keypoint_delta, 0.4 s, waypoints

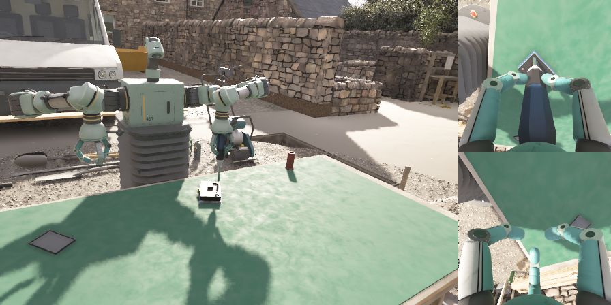R -448 448 1006, 0 100 0, -38 0 -93, 36, tips 0 -26 133, 22 13 133, -22 13 133. L -7 466 1248, 0 100 -1, 98 -1 -18, 26, tips 0 22 144, 18 -10 144, -18 -11 144. Base. Camera 650, 2 35 94, 100 -7 0

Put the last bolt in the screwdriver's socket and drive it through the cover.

R500500500t500500500i500500500m500500500 L500504499485501504514501499t498476487i469513478m535521469 B500499500
